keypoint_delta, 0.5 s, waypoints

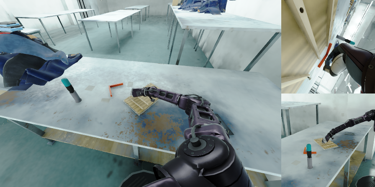R -51 532 561, -31 43 85, -92 10 -38, 0, tips 15 32 90, 16 44 91, 5 36 60, -8 34 54, -18 33 48. Base. Head -34 44. Camera 582, 0 70 71, 100 0 0

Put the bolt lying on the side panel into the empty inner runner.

R500513498501499500501499500t499502499i500499499m500500500r500500499l500500499 B500500500
